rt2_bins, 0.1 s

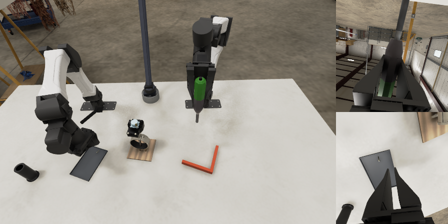R 367 -191 105, 1 13 -99, 34 93 13, 11. L 371 210 325, 94 -13 -33, 15 99 4, 30. Camera 752 130 717, -66 -3 -75, 0 100 -3

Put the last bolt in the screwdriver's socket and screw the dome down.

0 124 122 117 121 130 123 217 117 138 136 126 121 134 186
